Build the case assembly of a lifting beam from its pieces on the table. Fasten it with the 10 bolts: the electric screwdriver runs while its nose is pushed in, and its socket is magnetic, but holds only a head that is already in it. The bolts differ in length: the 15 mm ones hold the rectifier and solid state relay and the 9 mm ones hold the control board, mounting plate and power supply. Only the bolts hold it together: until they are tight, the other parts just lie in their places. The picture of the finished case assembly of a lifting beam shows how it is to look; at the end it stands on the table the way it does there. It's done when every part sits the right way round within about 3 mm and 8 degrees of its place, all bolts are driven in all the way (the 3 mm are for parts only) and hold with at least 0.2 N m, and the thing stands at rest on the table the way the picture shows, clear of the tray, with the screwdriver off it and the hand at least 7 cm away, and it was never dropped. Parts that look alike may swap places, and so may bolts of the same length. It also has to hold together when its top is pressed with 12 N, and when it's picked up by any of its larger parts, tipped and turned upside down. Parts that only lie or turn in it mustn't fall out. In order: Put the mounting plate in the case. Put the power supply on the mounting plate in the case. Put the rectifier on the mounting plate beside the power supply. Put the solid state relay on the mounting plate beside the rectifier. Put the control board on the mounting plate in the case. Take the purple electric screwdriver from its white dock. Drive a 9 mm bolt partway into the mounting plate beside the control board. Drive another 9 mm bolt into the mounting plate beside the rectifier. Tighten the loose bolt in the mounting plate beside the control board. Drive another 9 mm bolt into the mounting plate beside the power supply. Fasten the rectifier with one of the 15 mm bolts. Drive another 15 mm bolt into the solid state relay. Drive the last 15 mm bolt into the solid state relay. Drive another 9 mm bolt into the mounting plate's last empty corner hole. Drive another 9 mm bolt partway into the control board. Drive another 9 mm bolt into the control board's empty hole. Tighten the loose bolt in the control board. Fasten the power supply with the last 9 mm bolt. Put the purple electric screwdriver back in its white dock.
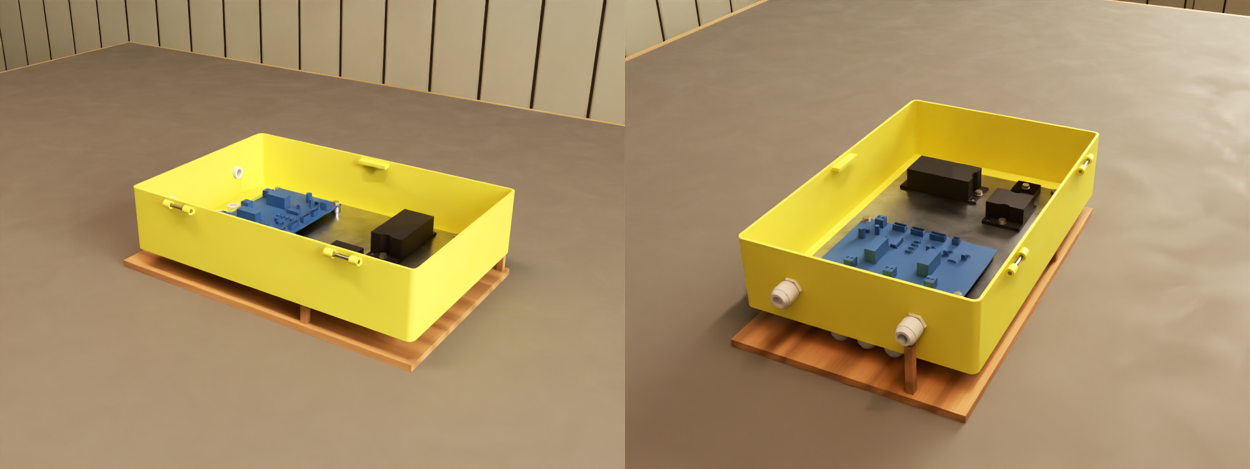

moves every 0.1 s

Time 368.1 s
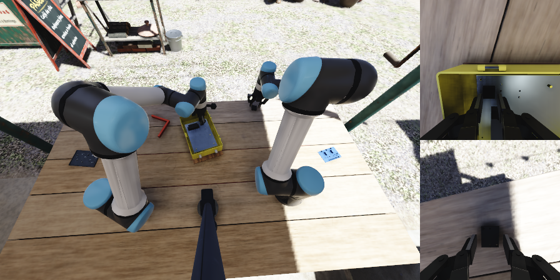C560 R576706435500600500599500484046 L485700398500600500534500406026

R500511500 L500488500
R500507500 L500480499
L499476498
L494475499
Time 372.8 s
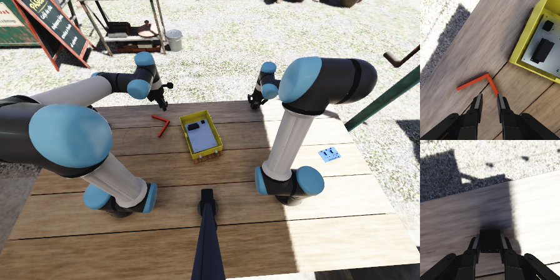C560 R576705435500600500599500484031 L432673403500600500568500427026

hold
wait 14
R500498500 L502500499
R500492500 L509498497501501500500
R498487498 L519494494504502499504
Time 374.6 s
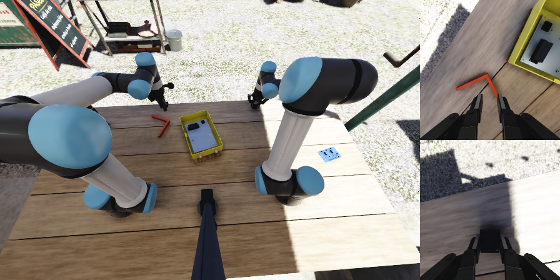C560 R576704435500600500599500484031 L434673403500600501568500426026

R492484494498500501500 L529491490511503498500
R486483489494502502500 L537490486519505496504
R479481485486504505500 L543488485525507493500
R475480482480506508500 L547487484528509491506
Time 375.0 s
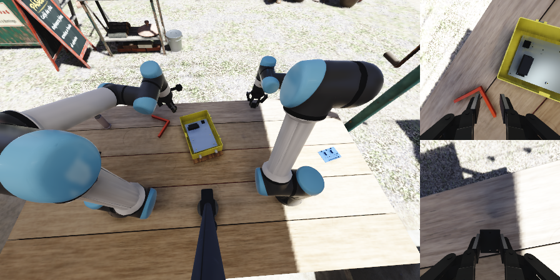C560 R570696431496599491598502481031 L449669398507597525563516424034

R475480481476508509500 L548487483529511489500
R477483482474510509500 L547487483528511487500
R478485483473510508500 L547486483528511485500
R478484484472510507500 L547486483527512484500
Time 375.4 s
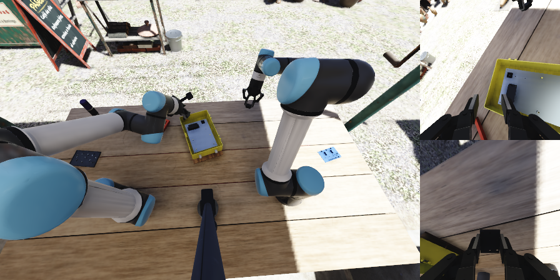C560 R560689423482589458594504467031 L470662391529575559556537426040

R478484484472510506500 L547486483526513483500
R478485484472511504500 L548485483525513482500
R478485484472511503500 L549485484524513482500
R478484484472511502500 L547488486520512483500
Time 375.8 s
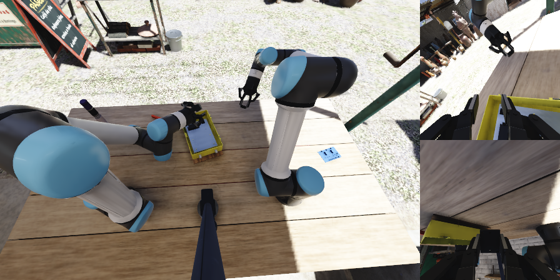C560 R550682416469566432588493453031 L490656383555541573553550432040

R478484485472511501500 L542492491513509488500
R478484486473510499500 L535495498507505494500
R479485486472510498500 L527500506503502497500
R479485486472510498500 L519503510
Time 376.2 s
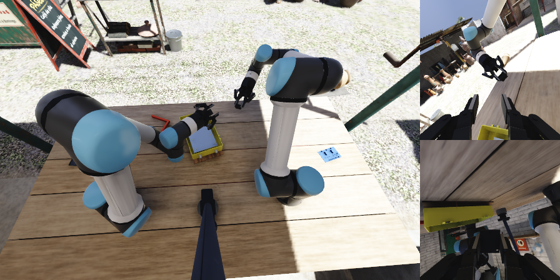C560 R541674409458536417580471447031 L506653382564525573554553434040

R479485486473510497500 L513504512
R479484487473510495500 L510504511
R480485487473509494500
R480486487472508494500
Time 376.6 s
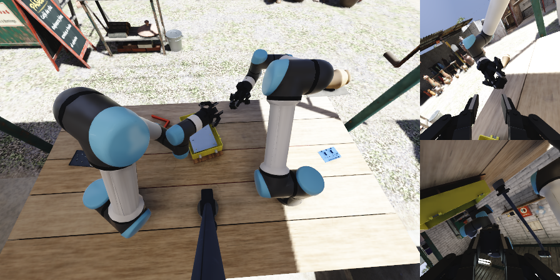C560 R532668403447507415569445453031 L510655386564525573554553434040

R480486488473508493500 L500500500
R479485487474507492500
R478484486476506493500
R478485486480505494500
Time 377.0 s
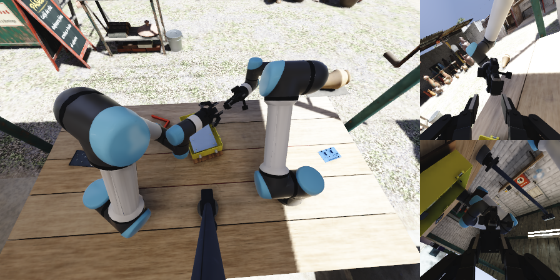C560 R522661397438482423558424471031 L510655386564524573554553434040

R482488488487503496500
R488492491494501498500
R494496496
hold
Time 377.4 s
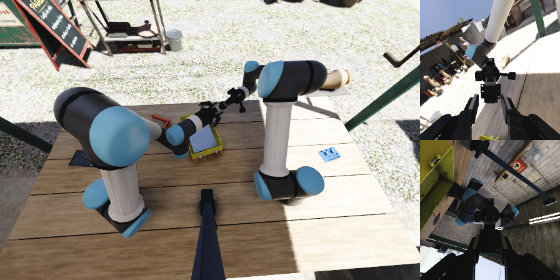C560 R517657393436476427554418479031 L510655386564524573554553434040

R500500500
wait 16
L501500501
L503500501
L504501502
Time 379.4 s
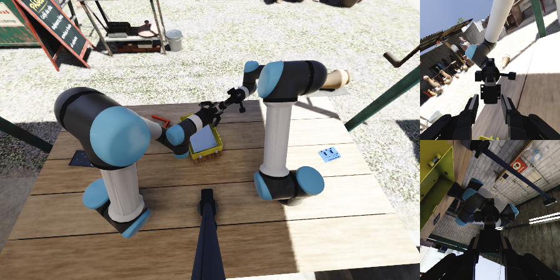C560 R517657393436476428554418479031 L511655386564524572554553434040

L503501503
L502501503
L503501502
L503501503
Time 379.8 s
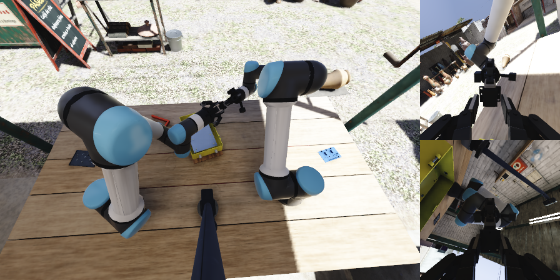C560 R517657393436476428554418479031 L512655387564524572554553434040

L503501503
L502501503
hold
hold
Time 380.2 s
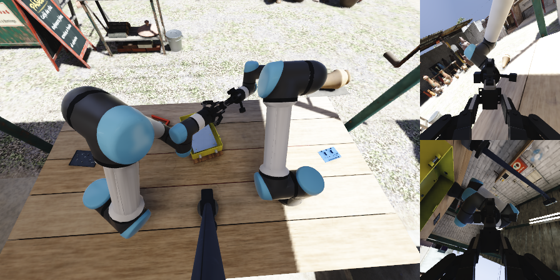C560 R517657393436476428554418479031 L513656389564524572554553434040

hold
hold
L500500500500500500460
hold
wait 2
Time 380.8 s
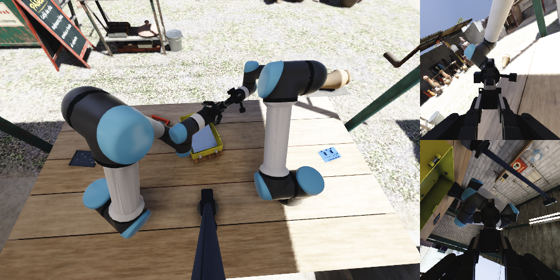C560 R517657393436476427554418479031 L513656389564524572554553434025

hold
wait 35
R500500500500500500514
R500500500500500500513
hold
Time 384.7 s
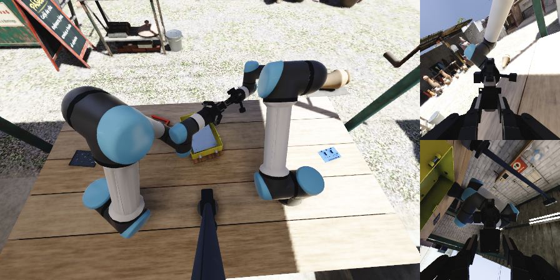C560 R517657393436476427554418479044 L513656389564524572554553434025

hold
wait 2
R501501501
R506502506
R511504510
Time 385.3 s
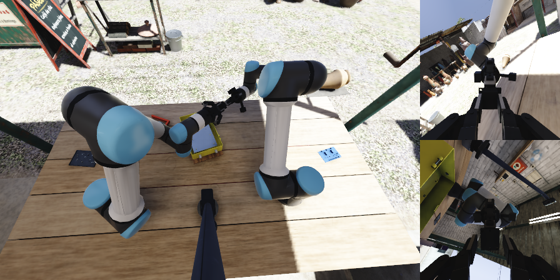C560 R519658395436476428554418479044 L513656389564524572554553434025

R517505507
R523506501501500500500 L499501500499500501500
R533507496503501500500 L495507501497500503500
R541507491506502499504 L490514503492499506500
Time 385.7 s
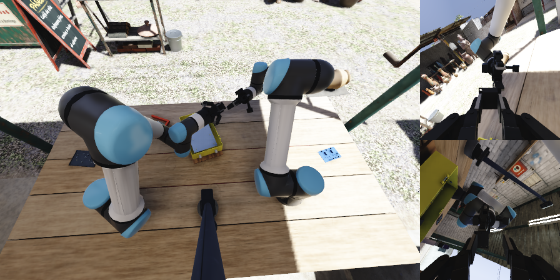C560 R531661395435478428554419476044 L511658389563529572552552433025

R546508487509503497500 L488517504486498511500
R547509485512504495504 L487518503481497516500
R549510484515505493500 L486520502478496519500
R548510484516505491504 L485520501477497520500
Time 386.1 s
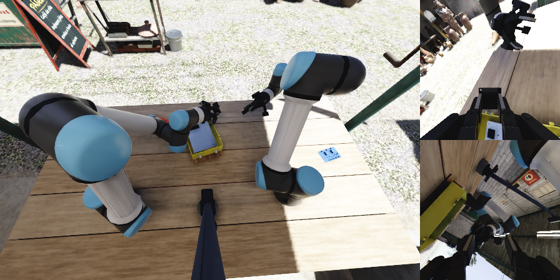C560 R552665388428495431545421458057 L506667391551560562545543421025

R548510484516505490500 L485519500476497520500
R548510485515506488504 L485519500476498520500
R548510485514507486500 L485520500476498520500
R548510485514507484507 L485520500476498519500
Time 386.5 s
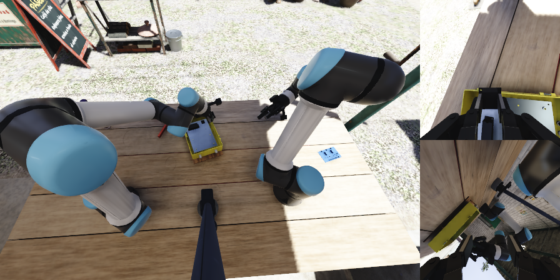C560 R573669382422521441526426439066 L500675391527589536537525411025

R548510485513508482500 L486519500476499519500
R548510486511509481500 L486520499476500518500
R549510485510510481500 L485523500478500516500
R548510485510511480500 L486527500483500513500
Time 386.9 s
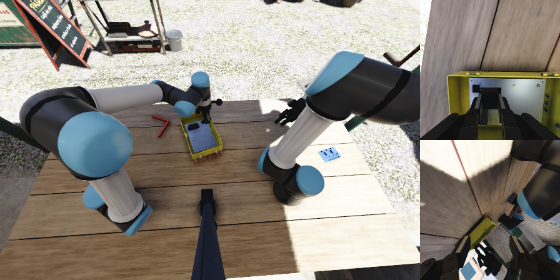C560 R594674375424550458497433426066 L493685391504600505534503406025

R548510485509512478500 L491527500491500507500
R548510485507513478500 L495525501
R548509485505514478500 L498521500
R549509485504515476500 L500516500
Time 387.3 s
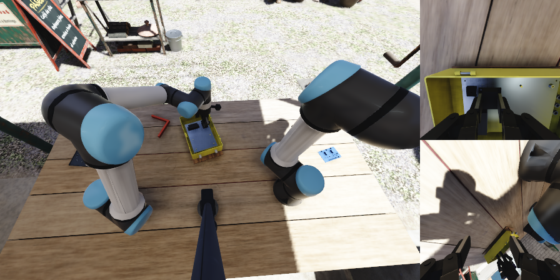C560 R615678369437575479462447425066 L491695391500600499534500406025

R550509486503516476500 L500508500
R550509485502517476500
R550509484501518475500
R550509485501519475500
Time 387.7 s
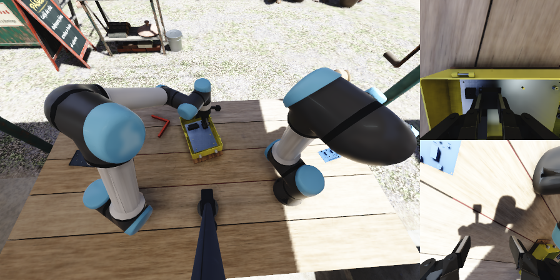C560 R637682362463593495428468439066 L491696391500600500534500406025

R551508485500520476500
R551508484499520477500
R551509484498518479500
R549510485498515483500
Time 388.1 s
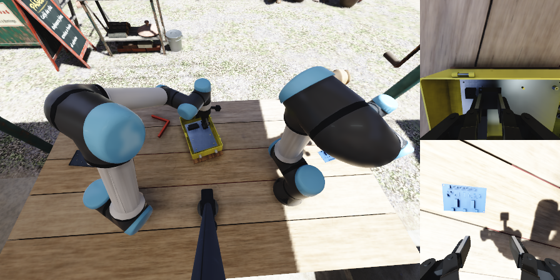C560 R659686355491600500408492462066 L491696391500600500534500406025

R545511486499510488500
R537512488499505492500
R526512492
R515513496500501498500
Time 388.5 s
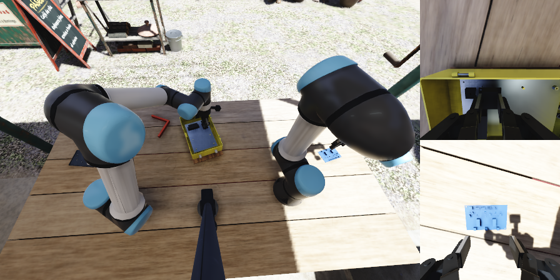C560 R673691351499600500405499469066 L491696391500600500534500406025

R506515499
R501514500
R500508501
hold
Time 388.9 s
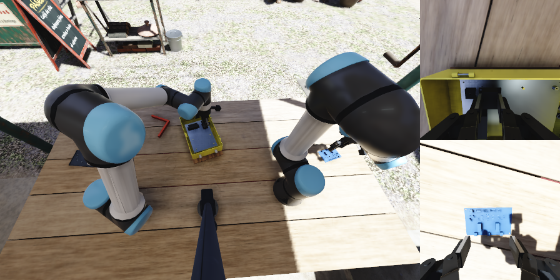C560 R674696351500600500405500470066 L491696391500600500534500406025

hold
hold
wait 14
L500502500
L500504500
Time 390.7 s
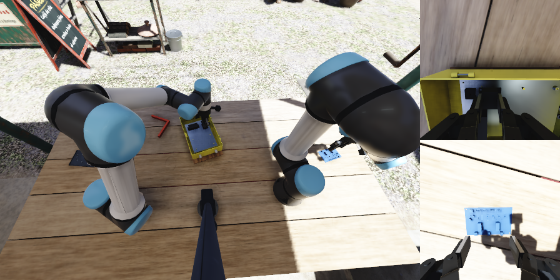C560 R673696351500600500405500470066 L491697391500600500534500406025

L500505500
L500504501
L500504501
L500503500
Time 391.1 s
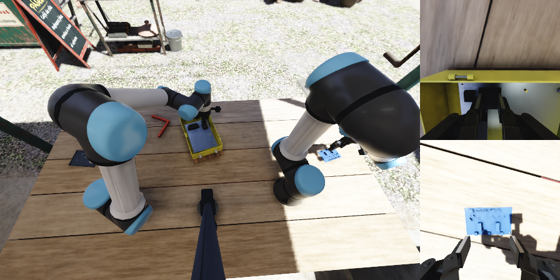C560 R673696351500600500405500470066 L491698391500600500534500406025

L500503500
L500500500
hold
hold
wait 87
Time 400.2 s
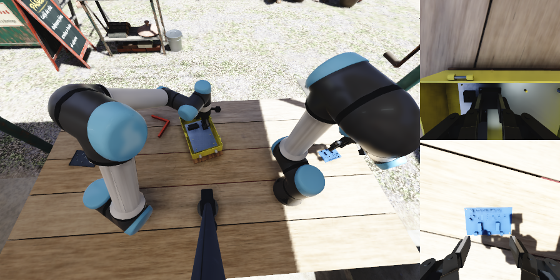C560 R673696351500600500405500470066 L491699391500600500534500406025

R500503500 L500500500500500500515
R501509500 L500500500500500500508
R502516500500499500500
R502521500500498500500
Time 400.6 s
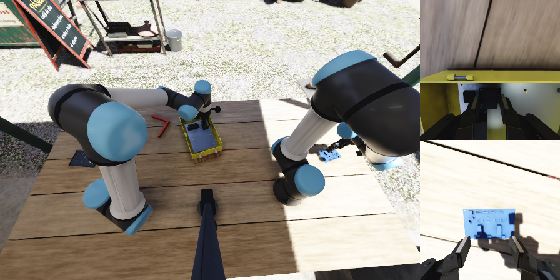C560 R674701351500600500405500469066 L491699391500600500534500406033

R501521500 L500497500
R500518500 L500490500
R500513500 L500483500
R500511500 L499479500
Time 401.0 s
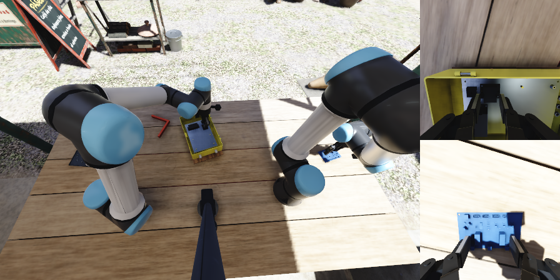C560 R674708351500600500405500468066 L491693391500600500534500406033

R500508500 L494478501
R500504500 L485479504500499500500
L475481506500496500500
L465483507500492500500
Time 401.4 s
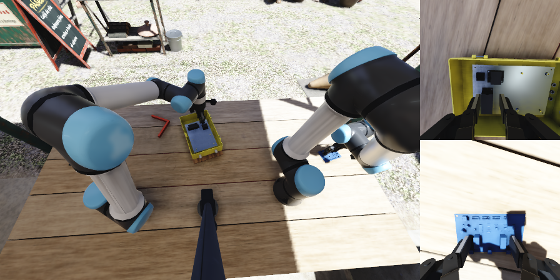C560 R674710351500600500405500468066 L483684393500600500538500408033

L457485509500489500500
L454488510499488501500
L452490510499488501500
L452490510500488500500
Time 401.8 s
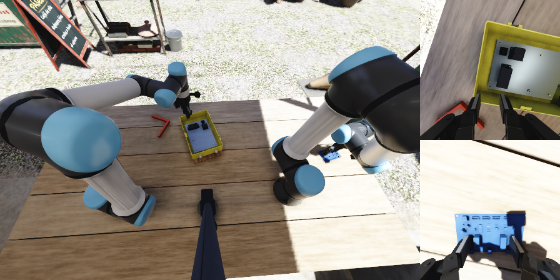C560 R674710351500600500405500468066 L463679397501600500554500416033

L452490509500488500500
L452490510500487501500
L454491510500488501500
L457492510500490501500
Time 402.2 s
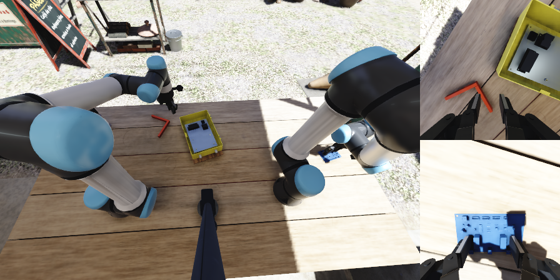C560 R674710351500600500405500468066 L442675401501600500568500427033

L463493508500493501500
L473496506499496501500
L484497504
L493499502
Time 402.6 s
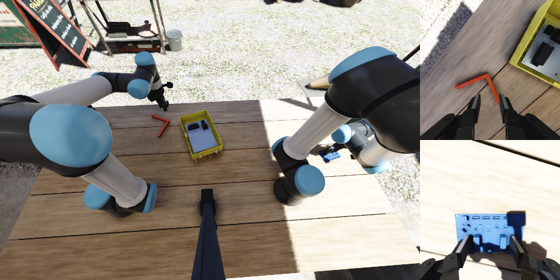C560 R674710351500600500405500468066 L432673403500600500572499431033

hold
L500500500
hold
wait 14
R500500500500500500460
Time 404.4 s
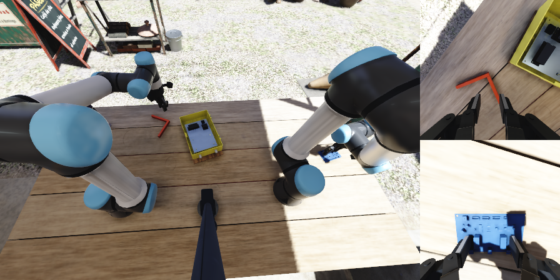C560 R674710351500600500405500468066 L432673403500600500572500431033

R500500500500500500460
R500500500500500500490
R499502500500500500490
R500501500500500500490
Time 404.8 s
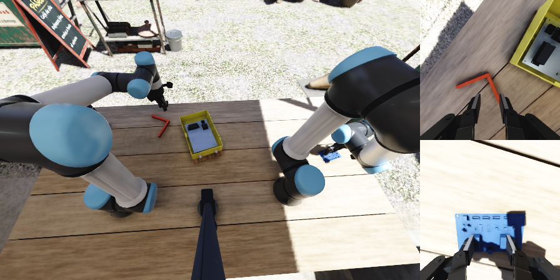C560 R674710351500600500405500468050 L432673403500600500572500431033

R500501500500500500490
R500500500
R500497500
R500494500
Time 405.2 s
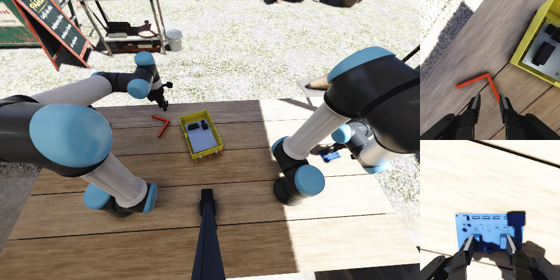C560 R674709351500600500405500468050 L432673403500600500572500431033

R500493499
R500494499
hold
R500499500
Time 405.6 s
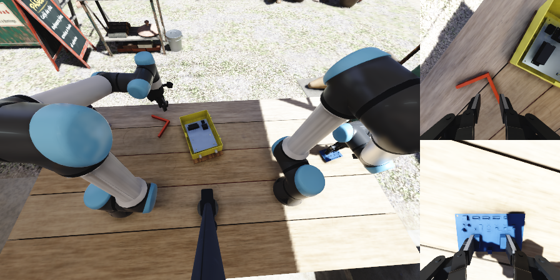C560 R674707351500600500405500468050 L432673403500600500572500431033

hold
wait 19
R500497500
R500492501
R497487501
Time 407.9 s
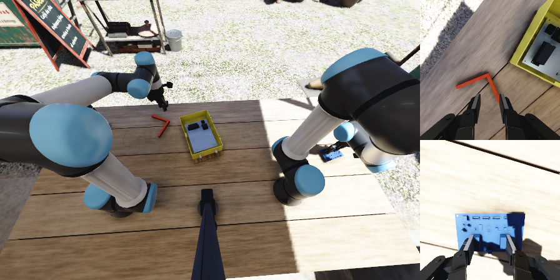C560 R674705351500600500405500468050 L432673403500600500572500431033

R489486502500499500500
R479485505500497500500
R466483507500494500500
R458482508500490501500
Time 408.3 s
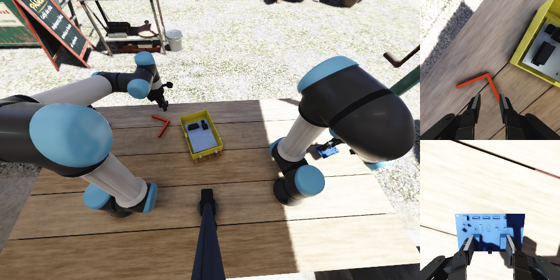C560 R663697353501600500408501462050 L432673403500600500572500431033

R454483510500484501500
R452484510500479501500
R453483510500475501500
R453483510500472501500
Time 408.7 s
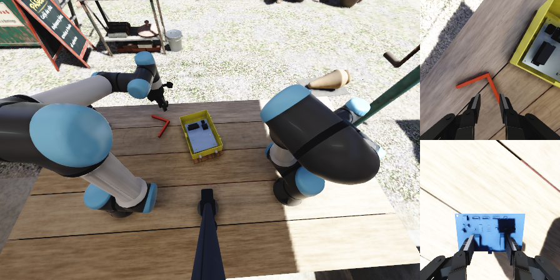C560 R642690357501600501425501434050 L432673403500600500572500431033

R452484510499471502500
R452484511499471502500
R453484510500471501500
R453484510500471501500
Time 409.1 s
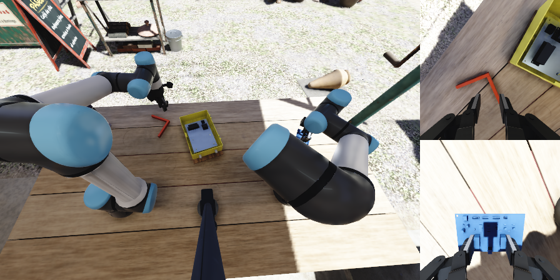C560 R621683361502600500461501408050 L432673403500600500572500431033

R453483510500471502500
R453483510500471502500
R453484511500471501500
R451485511500471501500
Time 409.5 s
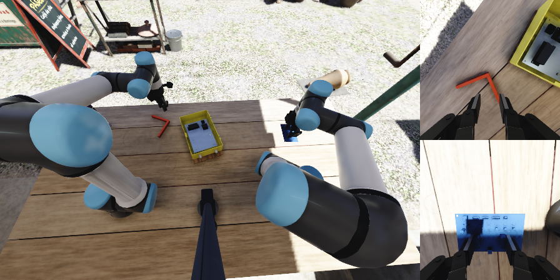C560 R600676366501600500503500400050 L432673403500600500572500431033

R451486510500471502500
R451488508500471502500
R450491506500471501500
R450494504500471501500
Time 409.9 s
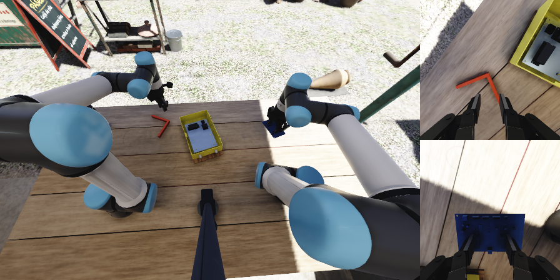C560 R579671368501600500545500411050 L432673403500600500572500431033

R449498502500471501500
R449502501500470501500
R449506499500470501500
R449509498500471502500
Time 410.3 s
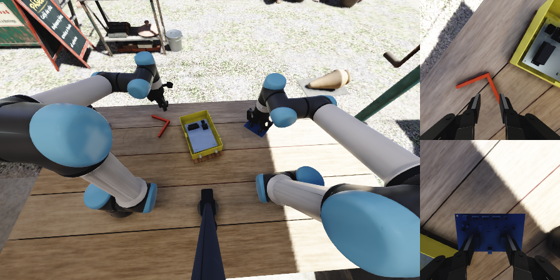C560 R557673368501600500579499439050 L432673403500600500572500431033

R449510497500471502500
R449510496500471501500
R450510496500471501500
R450510496500471501500
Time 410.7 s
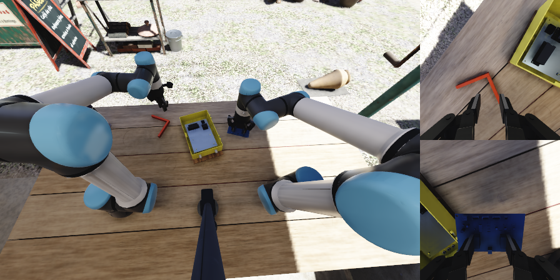C560 R535677366501600500598499478050 L432673403500600500572500431033

R449511496500471501500
R449511496500472502500
R449511496499474502500
R449512496499477501500
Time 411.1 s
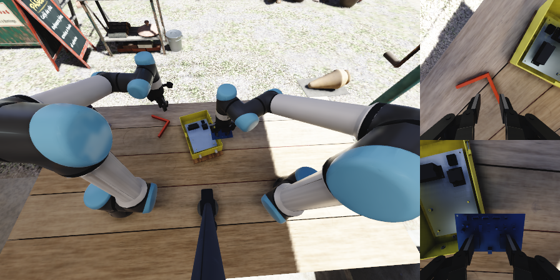C560 R513681364501600500598499519050 L432673403500600500572500431033

R449514496500482501500
R452515496500487502500
R459517497500493502500
R469519498500497501500
